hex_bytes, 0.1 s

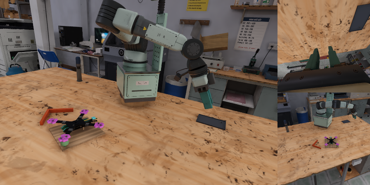R 292 256 576, 43 89 -12, 40 -7 91, 30. Camera 1220, 3 37 93, 100 -7 0

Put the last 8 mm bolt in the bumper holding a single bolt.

7D38F38A77DE87D8B0AEA
